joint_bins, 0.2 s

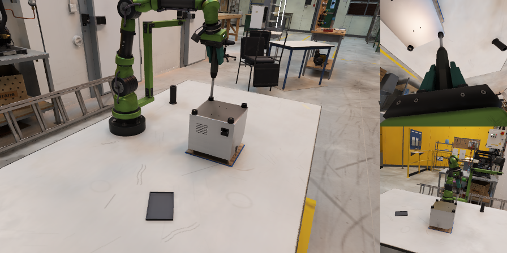R joints -3 4 9 86 -130 -100 141, 363 145 352, 6 35 -93, -99 17 0, 33. Camera 752 -830 563, -40 80 -45, 88 47 5

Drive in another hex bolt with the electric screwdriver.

128 128 128 127 129 127 129 1
